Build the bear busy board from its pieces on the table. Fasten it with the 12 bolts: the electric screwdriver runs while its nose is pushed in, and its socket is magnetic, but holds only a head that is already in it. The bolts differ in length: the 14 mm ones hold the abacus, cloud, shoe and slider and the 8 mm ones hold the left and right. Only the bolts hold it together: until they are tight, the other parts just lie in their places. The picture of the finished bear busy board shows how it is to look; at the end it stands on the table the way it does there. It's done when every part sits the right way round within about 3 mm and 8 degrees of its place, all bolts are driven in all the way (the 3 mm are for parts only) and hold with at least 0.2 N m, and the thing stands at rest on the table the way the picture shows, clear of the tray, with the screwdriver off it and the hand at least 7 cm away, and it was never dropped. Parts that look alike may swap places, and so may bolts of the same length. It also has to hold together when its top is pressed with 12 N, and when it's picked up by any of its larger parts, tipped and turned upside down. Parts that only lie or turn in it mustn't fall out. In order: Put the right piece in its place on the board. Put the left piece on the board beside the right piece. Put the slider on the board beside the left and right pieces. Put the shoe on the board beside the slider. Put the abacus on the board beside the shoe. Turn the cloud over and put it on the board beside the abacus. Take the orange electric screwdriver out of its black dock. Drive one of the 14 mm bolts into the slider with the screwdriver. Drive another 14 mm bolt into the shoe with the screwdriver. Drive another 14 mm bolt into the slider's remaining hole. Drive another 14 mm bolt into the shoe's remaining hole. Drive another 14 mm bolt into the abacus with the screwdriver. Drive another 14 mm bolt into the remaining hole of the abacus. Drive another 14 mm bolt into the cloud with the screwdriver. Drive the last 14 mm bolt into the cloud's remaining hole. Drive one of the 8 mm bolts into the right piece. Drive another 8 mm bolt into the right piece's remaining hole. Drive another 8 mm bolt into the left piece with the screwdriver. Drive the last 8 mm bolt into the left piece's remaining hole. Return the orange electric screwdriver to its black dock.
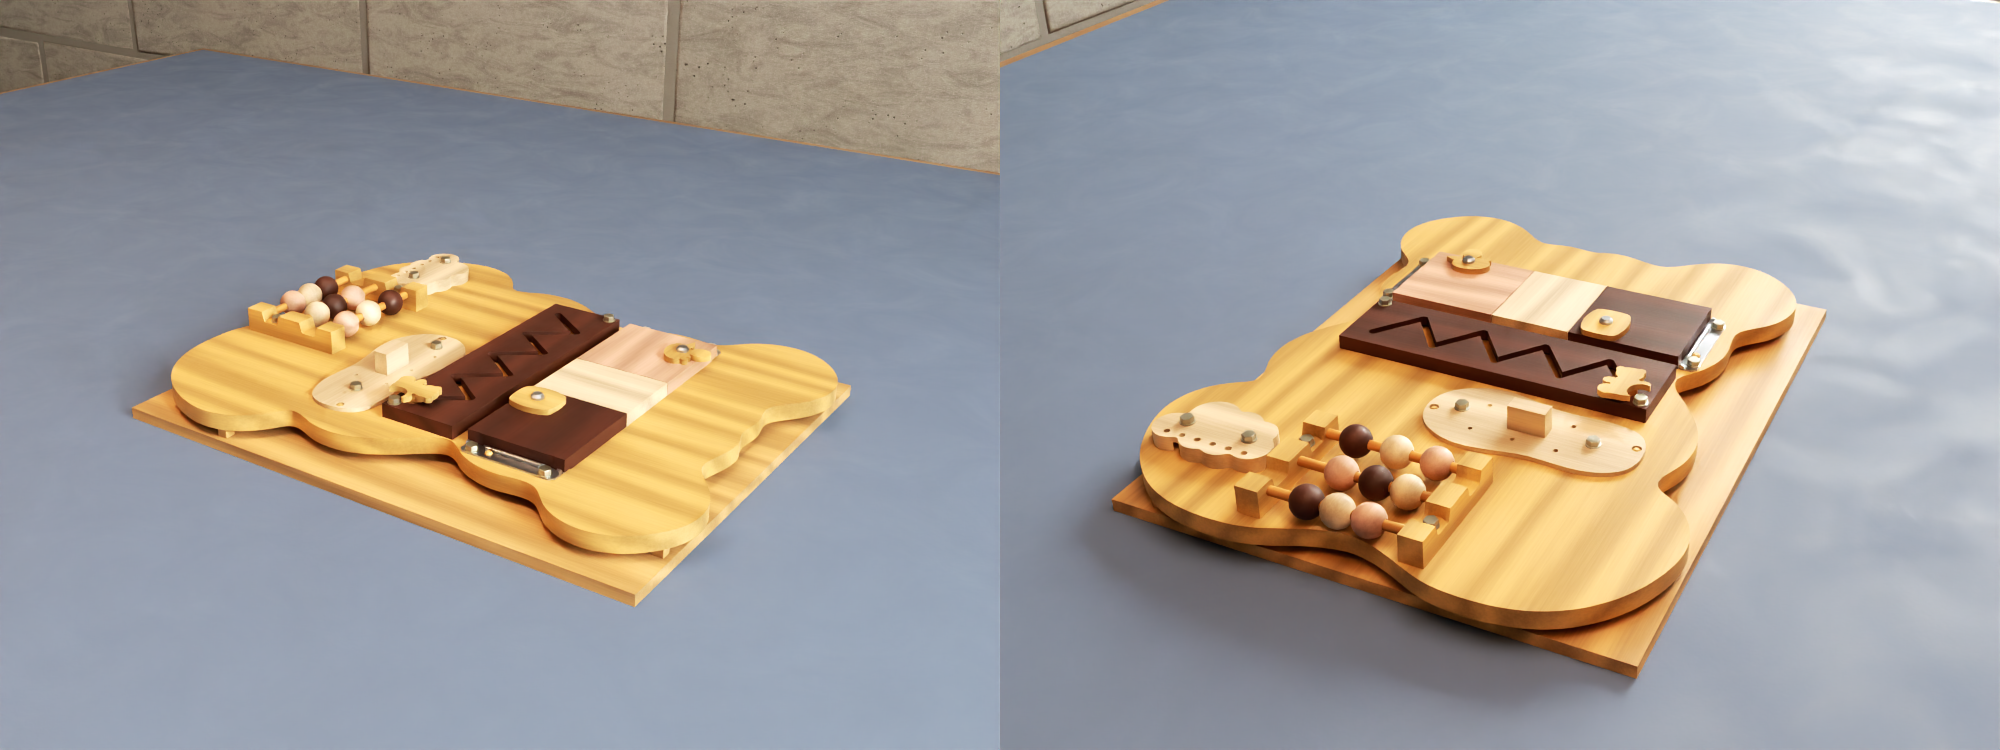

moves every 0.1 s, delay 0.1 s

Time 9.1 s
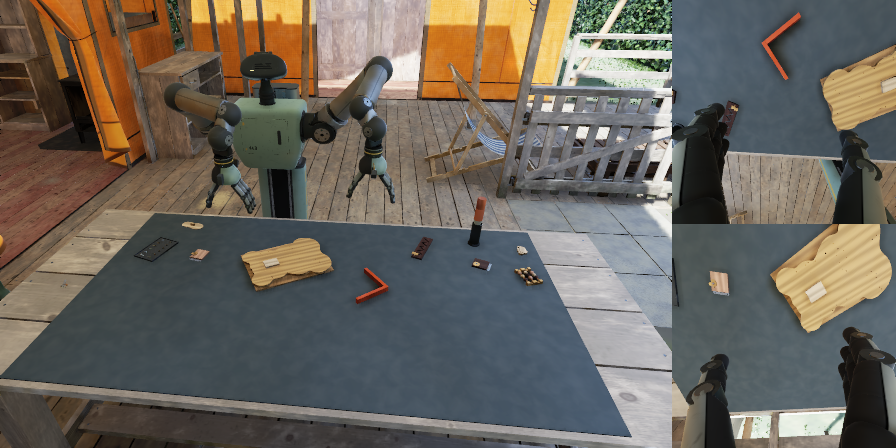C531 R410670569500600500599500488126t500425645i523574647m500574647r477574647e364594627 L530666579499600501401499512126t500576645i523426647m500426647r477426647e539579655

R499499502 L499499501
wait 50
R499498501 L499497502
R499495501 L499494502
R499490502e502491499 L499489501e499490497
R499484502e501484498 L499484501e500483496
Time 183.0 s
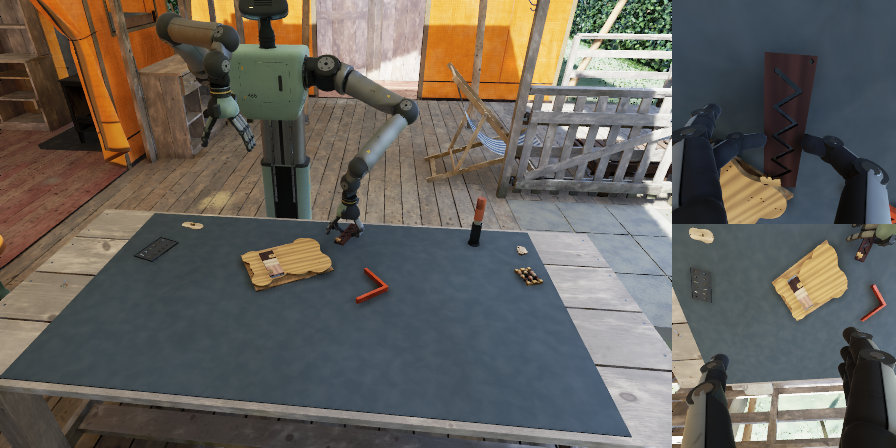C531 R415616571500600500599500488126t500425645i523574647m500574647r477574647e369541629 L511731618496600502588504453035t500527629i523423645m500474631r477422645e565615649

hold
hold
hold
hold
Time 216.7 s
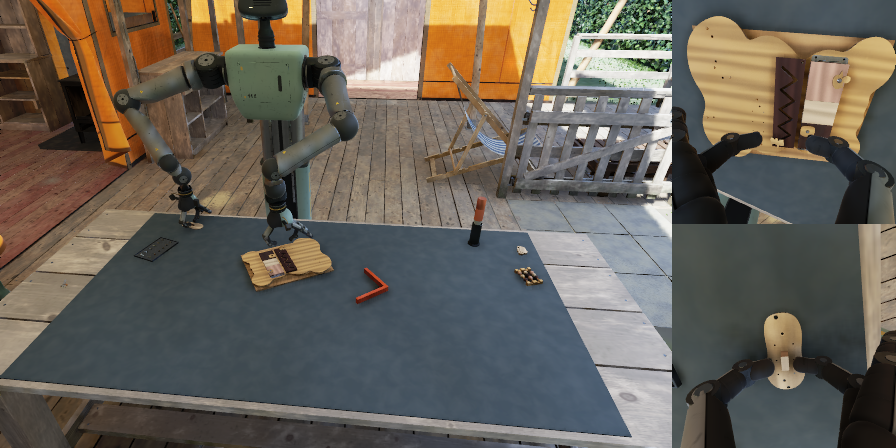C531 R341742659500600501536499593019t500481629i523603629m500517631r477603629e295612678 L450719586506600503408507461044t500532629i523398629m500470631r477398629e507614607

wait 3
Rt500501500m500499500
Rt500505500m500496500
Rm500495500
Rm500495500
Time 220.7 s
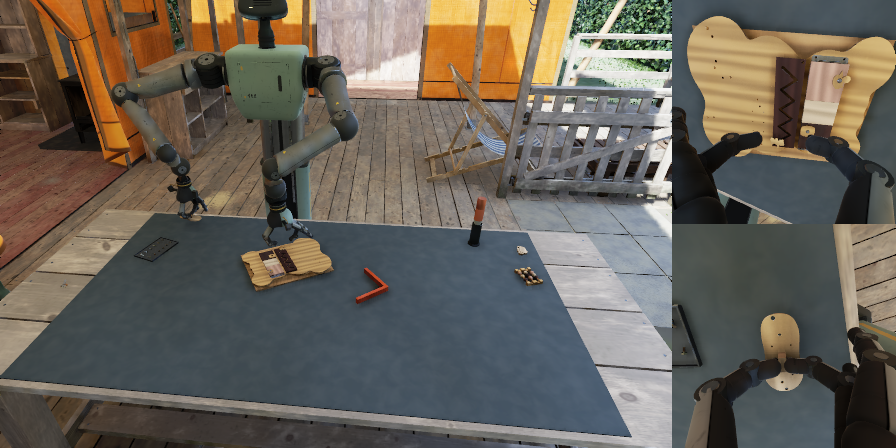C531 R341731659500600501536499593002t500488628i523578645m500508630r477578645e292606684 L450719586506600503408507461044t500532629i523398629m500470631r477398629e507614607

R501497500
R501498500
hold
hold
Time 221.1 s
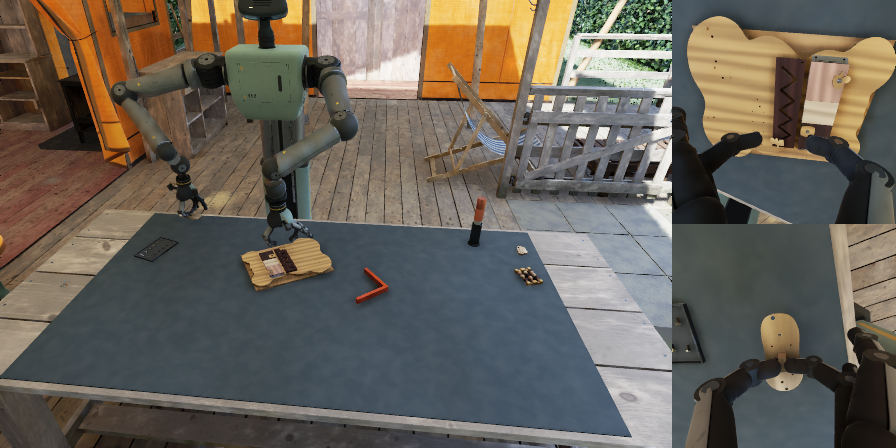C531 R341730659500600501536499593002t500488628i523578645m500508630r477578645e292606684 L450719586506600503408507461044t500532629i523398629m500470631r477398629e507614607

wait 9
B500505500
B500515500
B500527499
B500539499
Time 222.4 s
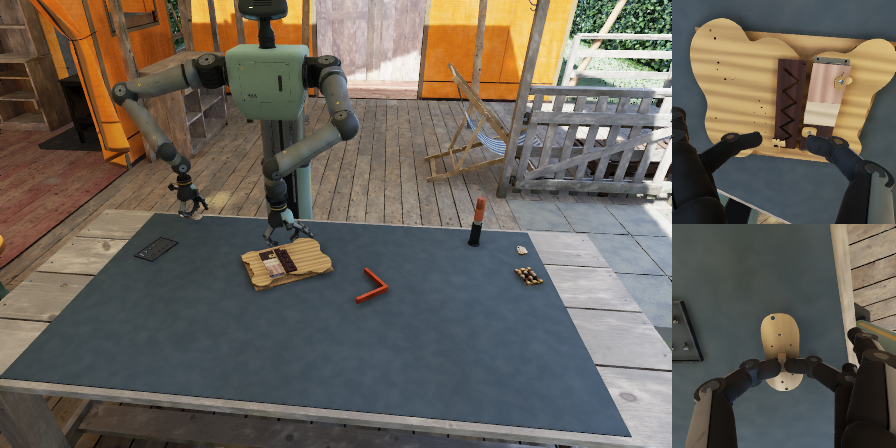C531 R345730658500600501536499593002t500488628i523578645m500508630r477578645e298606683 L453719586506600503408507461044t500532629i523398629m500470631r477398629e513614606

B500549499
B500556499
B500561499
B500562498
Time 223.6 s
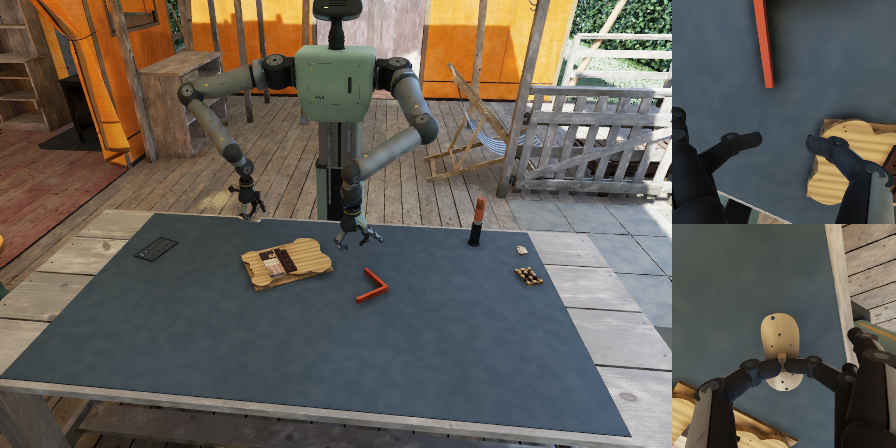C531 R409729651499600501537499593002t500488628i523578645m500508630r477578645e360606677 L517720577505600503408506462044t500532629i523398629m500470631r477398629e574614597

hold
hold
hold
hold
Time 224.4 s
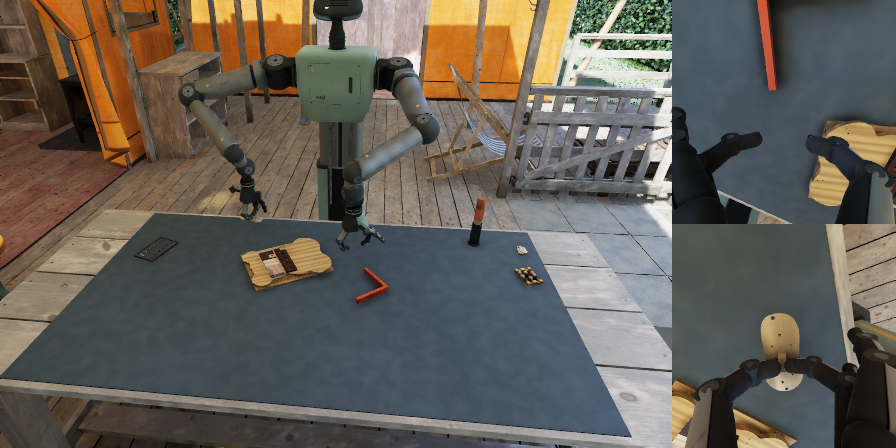C531 R409730651500600501537499593002t500488628i523578645m500508630r477578645e359606677 L517719577506600503408506462044t500532629i523398629m500470631r477398629e574614597

hold
hold
hold
hold
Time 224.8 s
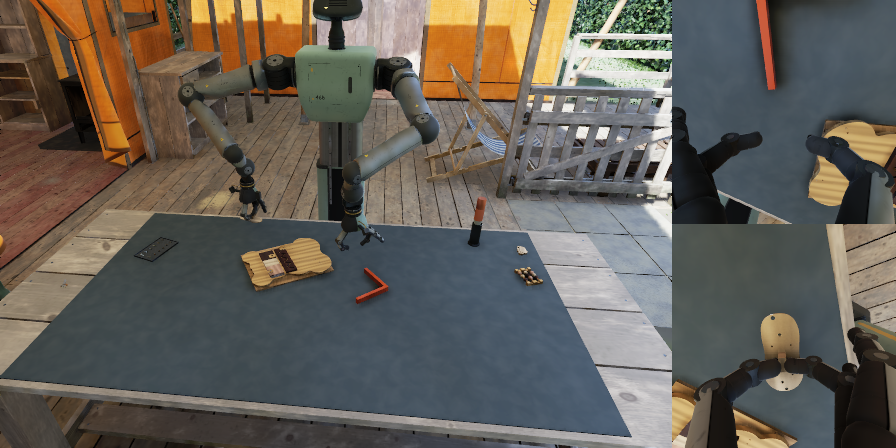C531 R409730651500600501537499593002t500488628i523578645m500508630r477578645e359606677 L517719578506600503408507462044t500532629i523398629m500470631r477398629e574614597

hold
R503499499
R505498497500501500500
R507498495500503500500
R510498492500504500500
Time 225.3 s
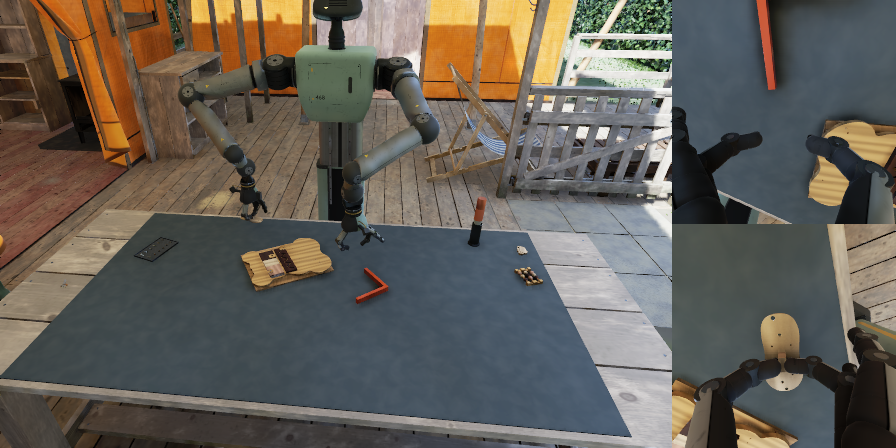C531 R410729650500600501538499592002t500488628i523578645m500508630r477578645e360606675 L517719578506600503408507462044t500532629i523398629m500470631r477398629e574614597

R513498489500505500500
R516497486500507500500
R519496483500508500500
R521496481500508500500
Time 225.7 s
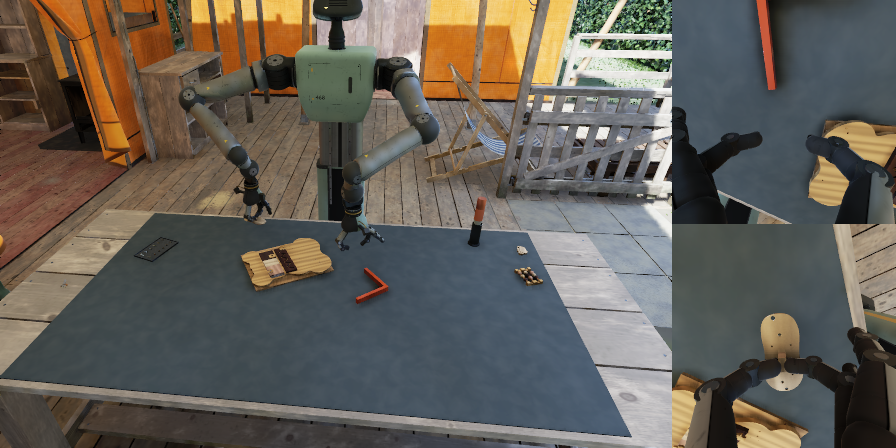C531 R416729645500600501546499589002t500488628i523578645m500508630r477578645e363609668 L517719578506600503408507462044t500532629i523398629m500470631r477398629e574614597

R523495478500510500500
R524494475500511500500
R526494473500511500500
R527495473500511500500e521506466
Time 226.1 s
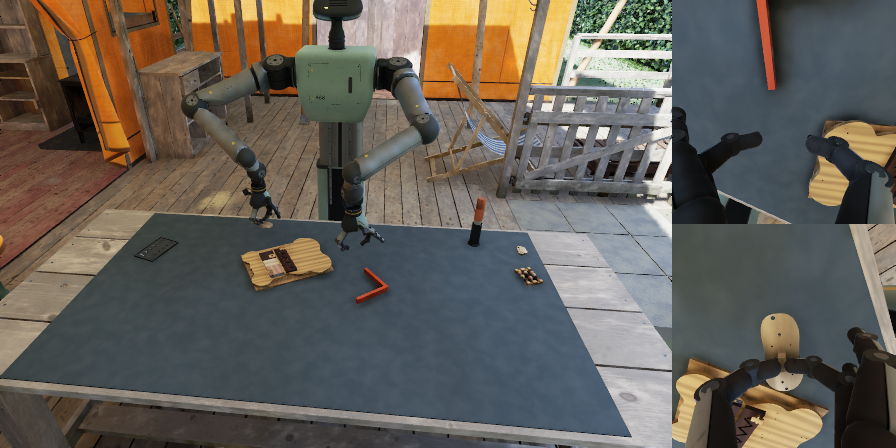C531 R426727634501600501560499580002t500488628i523578645m500508630r477578645e369613656 L517719578506600503408507462044t500532629i523398629m500470631r477398629e574614597

R527496474500511500500
R526496475500511500500
R526495476500511500500
R526494475500511500500
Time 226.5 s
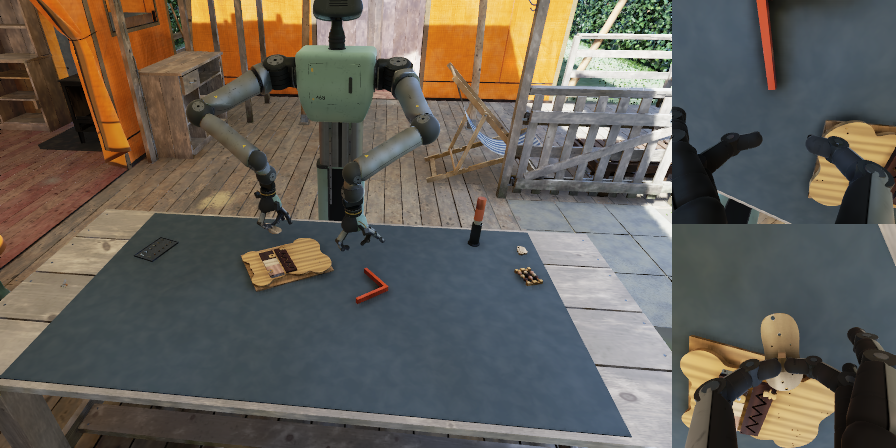C531 R437725622501600501572498569002t500488628i523578645m500508630r477578645e378615643 L517719577506600503408507462044t500532629i523398629m500470631r477398629e574614597

R525494475500511500500
R526496476500510500500
R527496477500510500500
R527496477500511500500
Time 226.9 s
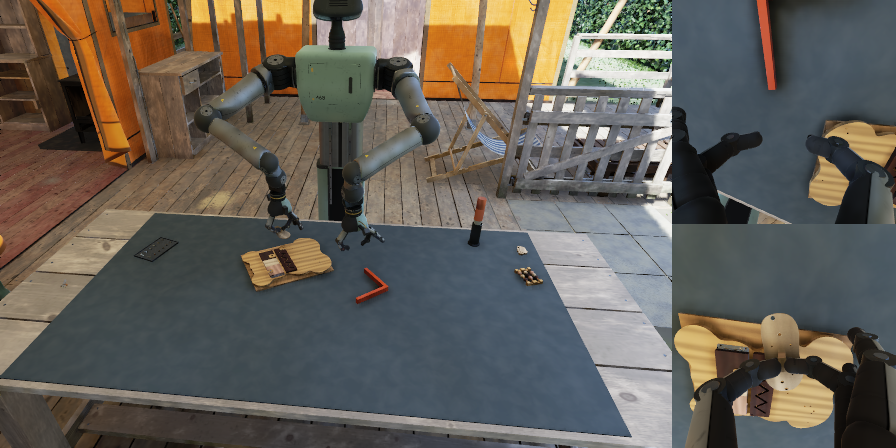C531 R448723611501600501583498556002t500488628i523578645m500508630r477578645e388618633 L517719577506600503408507462044t500532629i523398629m500470631r477398629e574614597

R523500479500510500500
R520504481500508500500
R515505486500506500500
R512505490499505499500
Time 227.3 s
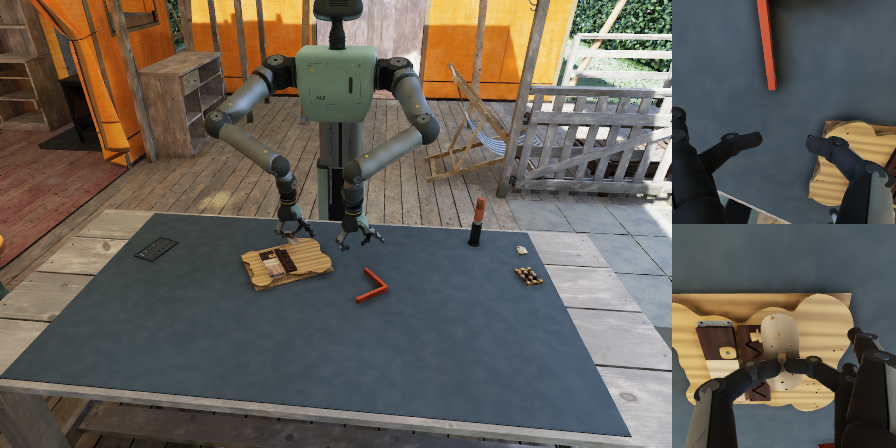C531 R458724601502600502590498544002t500488628i523578645m500508630r477578645e397620627 L517719577506600503408506462044t500532629i523398629m500470631r477398629e574614597

R509507493499503499500e511503494
R505508495500502500500
R503507497500502500500
R501507500
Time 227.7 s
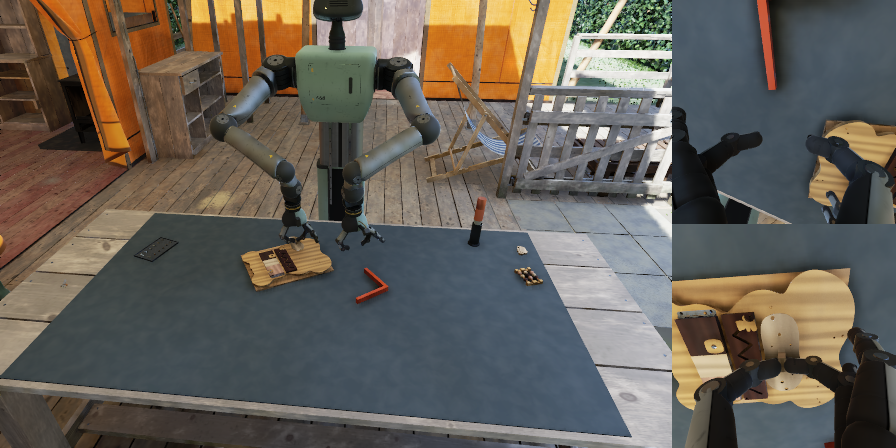C531 R461727598502600501592497540002t500488628i523578645m500508630r477578645e401622626 L517719578506600503408506462044t500532629i523398629m500470631r477398629e574614597

R500506501
R500504501
hold
hold
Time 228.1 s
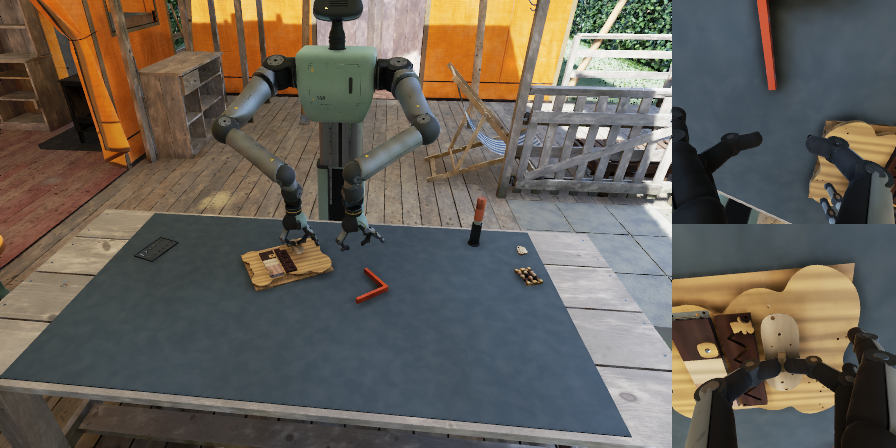C531 R461730598502600501592497539002t500488628i523578645m500508630r477578645e401623626 L517719577506600503408506462044t500532629i523398629m500470631r477398629e574614597

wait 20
Rt500506497
R499503502t500505498m500491495
R498506503t500504498m500492496
R497508503m500493496
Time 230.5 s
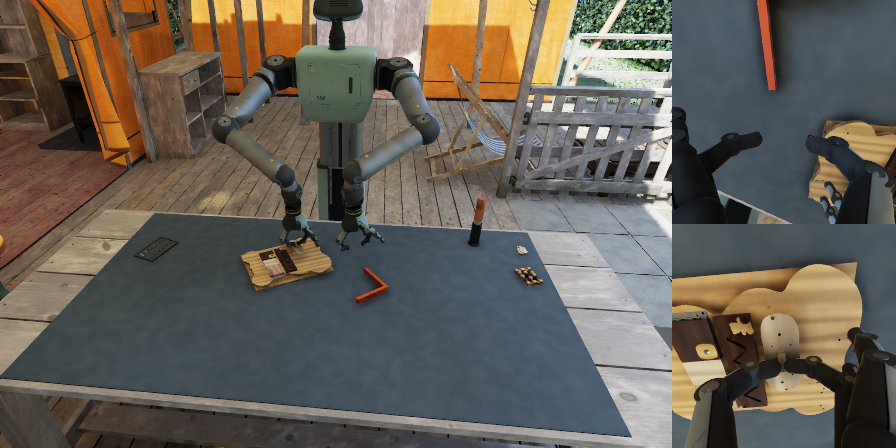C531 R461732598502600501592497539002t500488629i523578645m500508630r477578645e401624626 L517719577506600503408506462044t500532629i523398629m500470631r477398629e574614597

R497508502t500503498m500494496
R497508503m500495497
R497507503
R498504502500499501500t500503499i500501500r500501499
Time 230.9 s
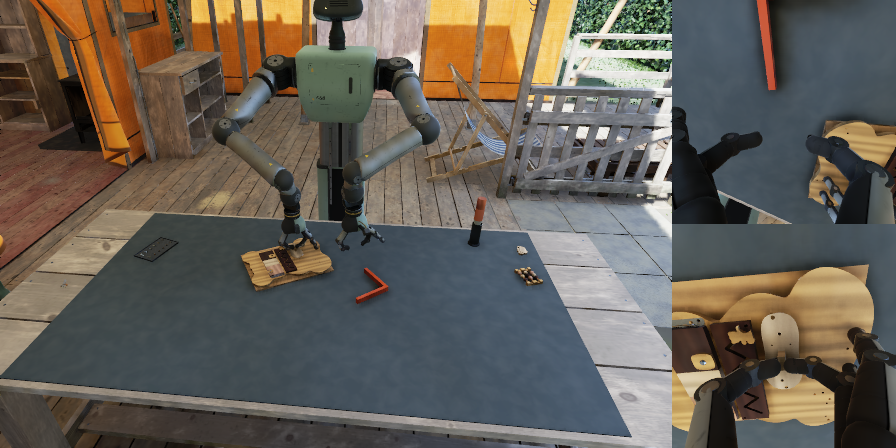C531 R459735599502600501592497539002t500488629i523578645m500507630r477578645e401626628 L517719577506600503408506462044t500532629i523398629m500470631r477398629e574614597

Ri500502499m500496498r500502499
R501499501500500500500i500503499r500503498
Ri500503499r500503498
R500499501i500503499r500503498
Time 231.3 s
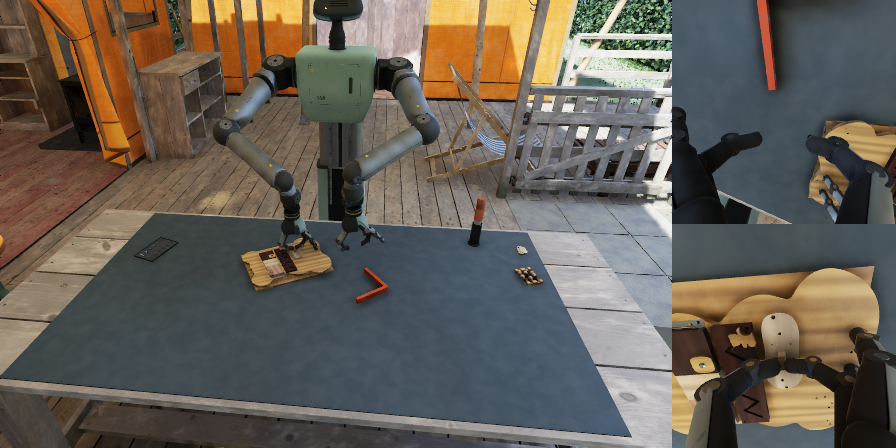C531 R459736599502600502592498540002t500488629i523581644m500507630r477580644e401626627 L517719577506600503408506462044t500532629i523398629m500470631r477398629e574614597

Ri500502499r500503499
hold
Ri500501499
Ri500501499r500501500
hold
Ri500501499
Rr500501499
Ri500501500
hold
Rt500502498m500497498
R500499501499500502500i500501500
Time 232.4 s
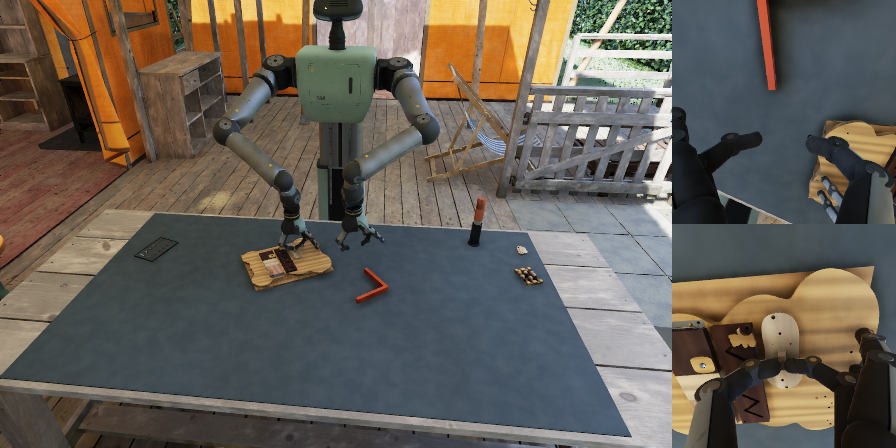C531 R459736599502600502592498540002t500488629i523584642m500507630r477585642e401626627 L517719577506600503408506462044t500532629i523398629m500470631r477398629e574614597

R501499501498500504500i500501499
R501499501498500503500i500502499r500502499
Rt500502499i500502498m500498499
R500500501i500503498r500503498
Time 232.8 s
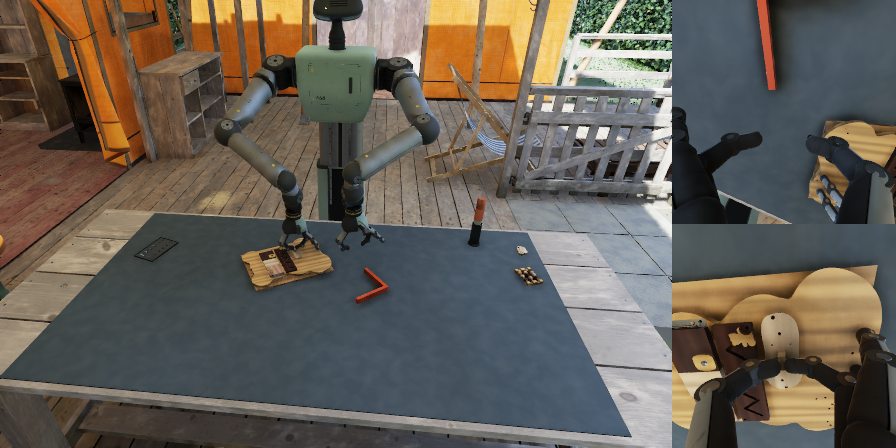C531 R459736599498600499592502540002t500488629i523586641m500507630r477586641e403626627 L517719577506600503408506462044t500532629i523398629m500470631r477398629e574614597

R500501500
R500502501i500502499m500497499
R500503502i500502499r500502499
hold
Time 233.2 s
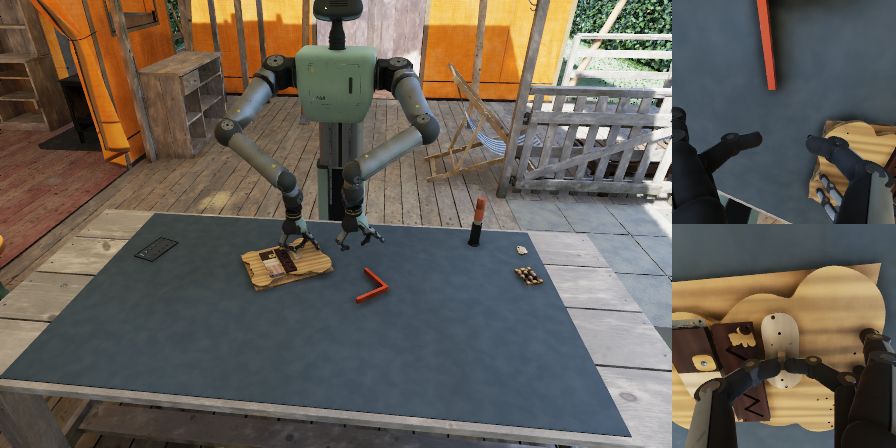C531 R459737599498600499592502539002t500488629i523588640m500508630r477588640e403626627 L517719577506600503408506462044t500532629i523398629m500470631r477398629e574614597

hold
Rm500497498
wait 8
Ri500501500
hold
Rm500498499
Rt500501500i500499500m500499500
Rt500499500m500501500
Ri500499500
Rt500498500m500502500
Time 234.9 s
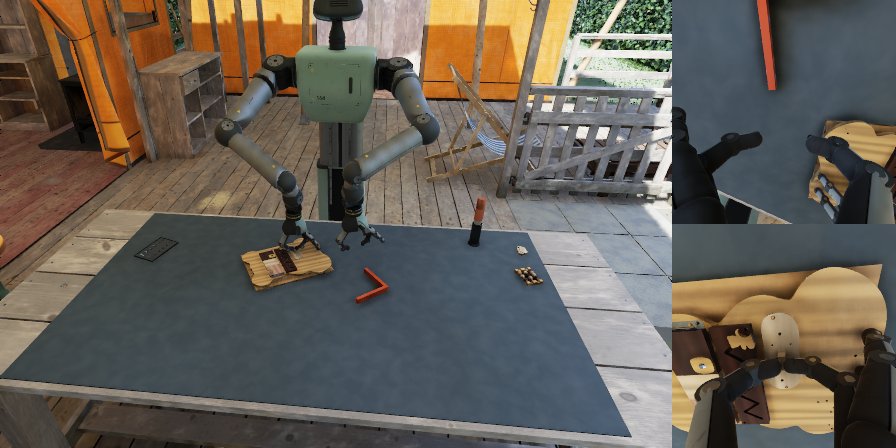C531 R459737599498600499592502540004t500487629i523589639m500508630r477590639e403626627 L517719577506600503408506462044t500532629i523398629m500470631r477398629e574614597

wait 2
Rt500496500m500504500
Ri500506496m500506500r500506496
Rt500498500i500509493r500509493
Rt500499500i500510493r500510492
Ri500508494r500508494
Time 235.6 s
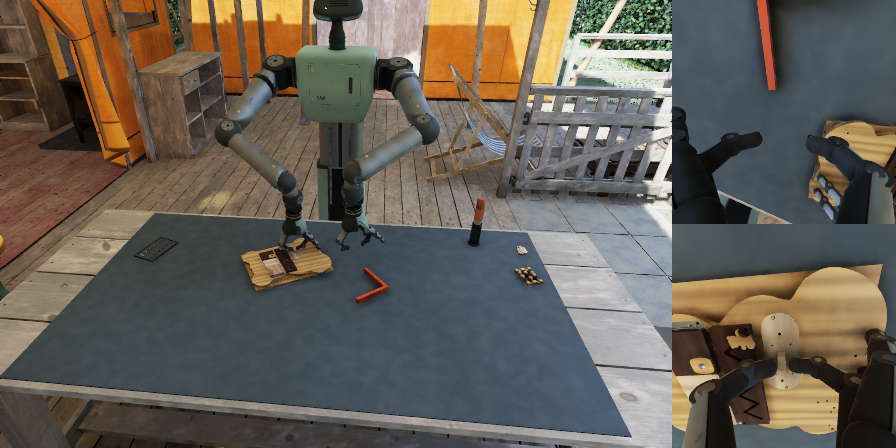C531 R459737599498600499592502539013t500484629i523595635m500514630r477595635e403626627 L517719577506600503408506462044t500532629i523398629m500470631r477398629e574614597

Ri500505496r500506496
Ri500503498
hold
Rr500501499
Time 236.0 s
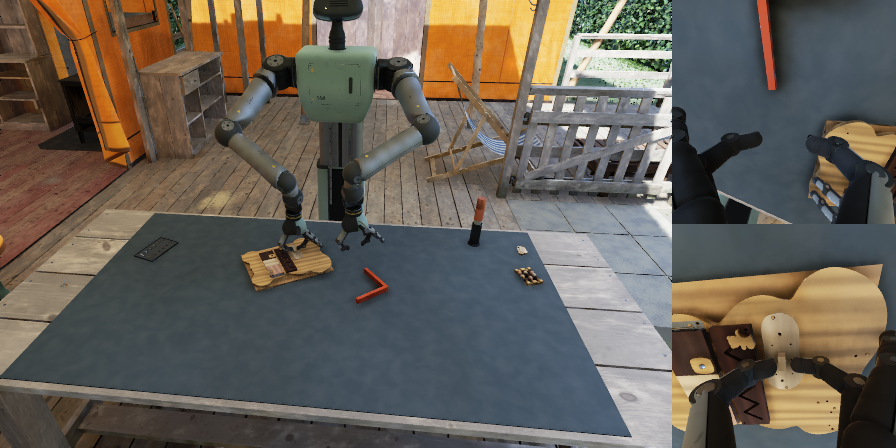C531 R459737599498600499592502540014t500483628i523602629m500515630r477601631e403626627 L517719577506600503408506462044t500532629i523398629m500470631r477398629e574614597

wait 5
R500497500
R500493500
R500489500
R500483501
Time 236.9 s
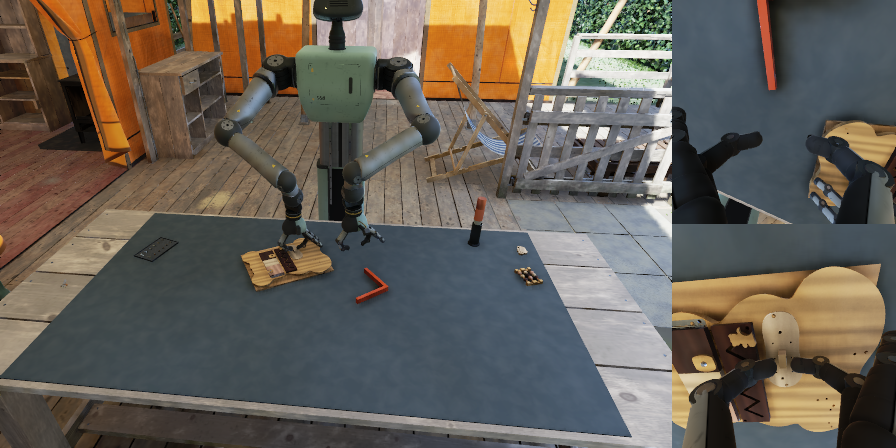C531 R459735599498600499592502540014t500483629i523602629m500515630r477601631e402625627 L517719577506600503408506462044t500532629i523398629m500470631r477398629e574614597

R500477501
R500474502
R500474503
R500478502
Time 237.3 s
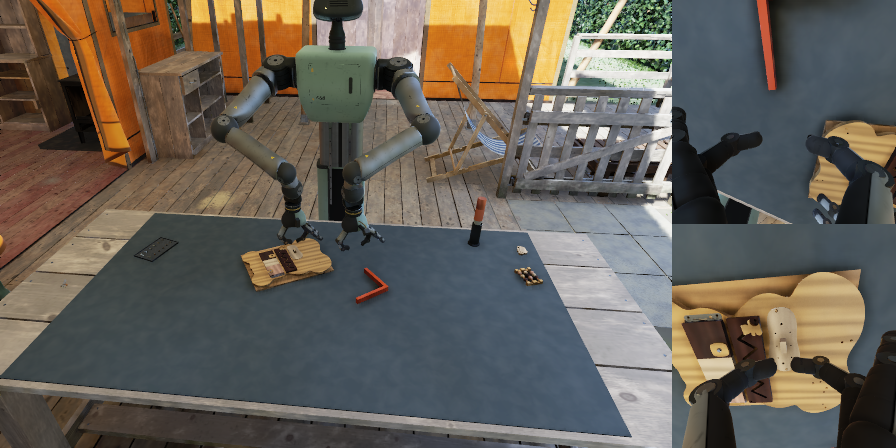C531 R459725599498600499592502539014t500483629i523602629m500515630r477601631e399620626 L517719577506600503408506462044t500532629i523398629m500470631r477398629e574614597

R501484501
R501491501
R500497501
hold
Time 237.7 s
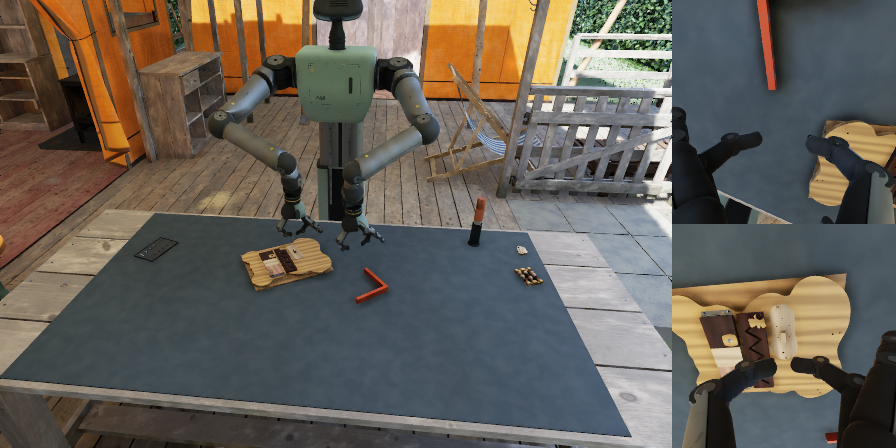C531 R459720599498600499592502539014t500483629i523602629m500515630r477601631e398618626 L517719577506600503408506462044t500532629i523398629m500470631r477398629e574614597

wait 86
B500501500
B500507500
B500516501
B500526501
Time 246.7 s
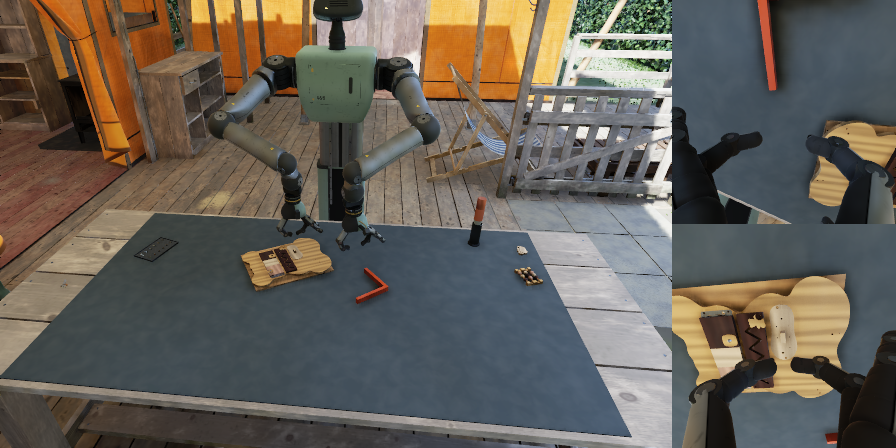C531 R460720599499600499592502540014t500483629i523602629m500515630r477601631e402618625 L518719577506600503408507462044t500532629i523398629m500470631r477398629e577614597

B499535501
B499543501
B499550502
B500556502
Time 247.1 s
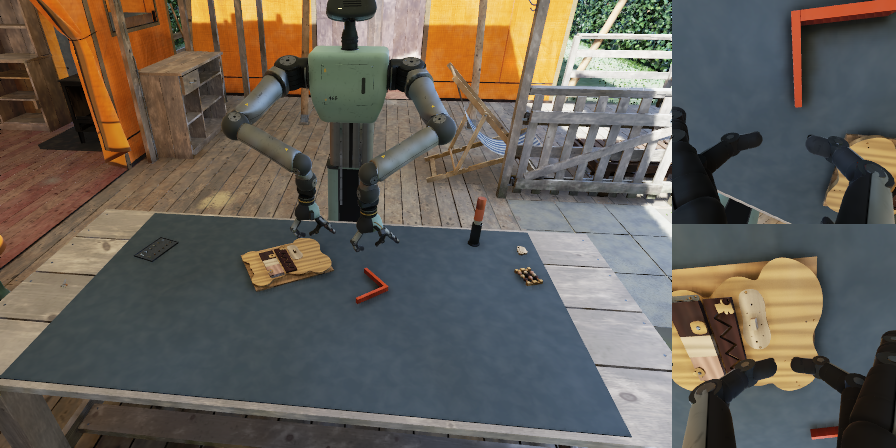C531 R478720597498600499592502540014t500483629i523602629m500515630r477601631e421619623 L536719575506600503408507461044t500532629i523398629m500470631r477398629e596614596

R500499501 B500561502
B499565502
B499567502
B499567502
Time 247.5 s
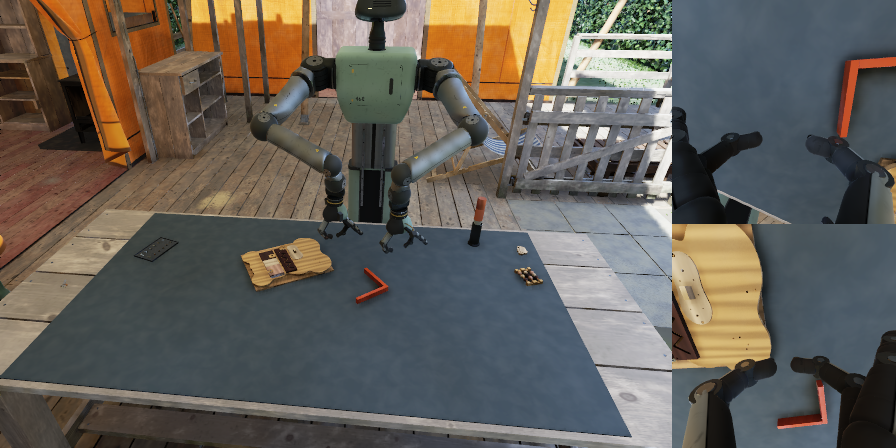C531 R506720594498600499591502540014t500483629i523602629m500515630r477601631e449618619 L564720573506600503408507461044t500532629i523398629m500470631r477398629e625614593

B499566502
B499564502
B500559502
B500555502
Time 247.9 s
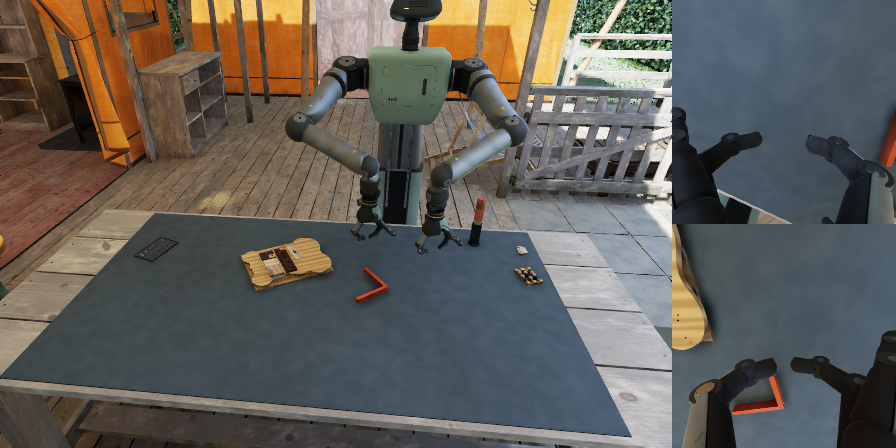C531 R536720590498600499591502541014t500483629i523602629m500515630r477601631e478618615 L594719570505600503409506460044t500532629i523398629m500470631r477398629e654614590

B499548502
B499541502
B500532501
B500524501
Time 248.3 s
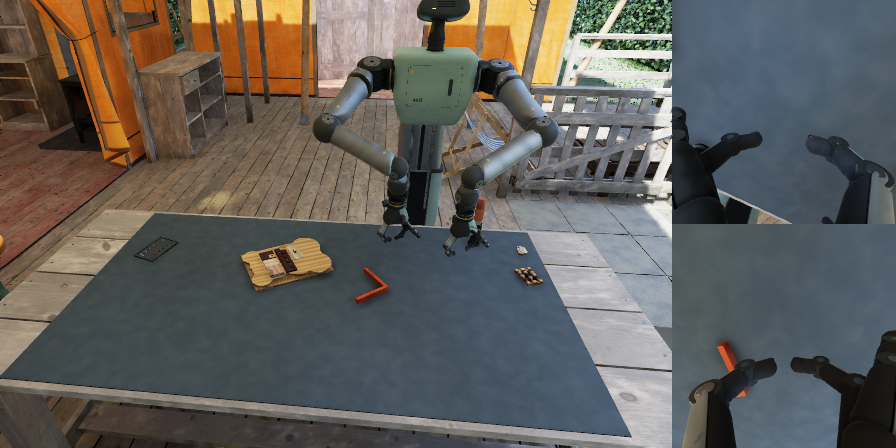C531 R557719588498600499591502542014t500483629i523602629m500515630r477601631e496618613 L615720568505600503409506460044t500532629i523398629m500470631r477398629e673614589

B500514500
hold
hold
hold
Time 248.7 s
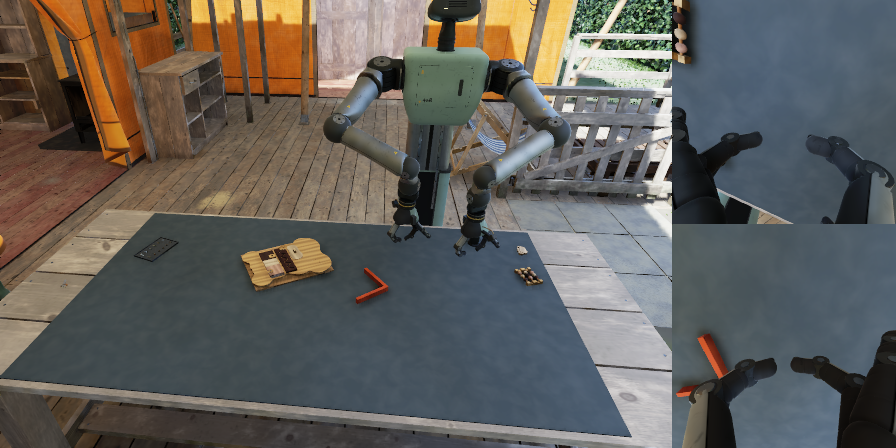C531 R562720588498600499591502542014t500483629i523602629m500515630r477601631e500618613 L620720567505600503409506460044t500532629i523398629m500470631r477398629e676614589

hold
hold
hold
hold
